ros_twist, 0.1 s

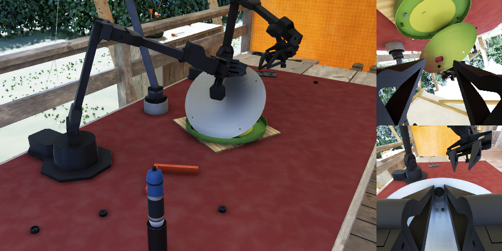R 315 62 221, -9 96 -27, 100 9 0, 15. L 376 201 200, -28 -88 -38, 85 -41 34, 45. Camera 879 -1085 589, -50 75 -43, 83 55 0

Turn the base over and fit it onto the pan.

right_twist: {linear: {x: -0.008, y: 0.092, z: -0.133}, angular: {x: -0.68, y: -0.01, z: 0.01}}
right_gripper: {position: 0.011}
left_twist: {linear: {x: 0.034, y: 0.219, z: -0.049}, angular: {x: 0.33, y: -0.41, z: -0.39}}
left_gripper: {position: 0.047}
